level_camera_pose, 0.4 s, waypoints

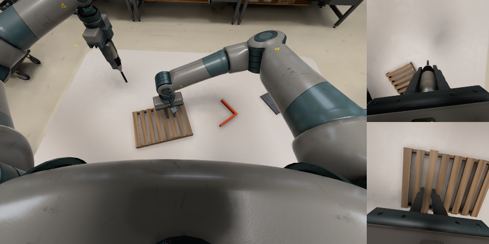R -68 654 341, 0 100 0, -97 0 -24, 24. L -310 446 505, 0 100 -1, 5 1 100, 36. Base. Camera 709, 0 91 42, 100 0 0
R483664335500600500403500476024 L423611376500600499505501600036 B500500500

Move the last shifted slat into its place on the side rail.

R483667335500600500403500476022 L423611376500600500506500600000
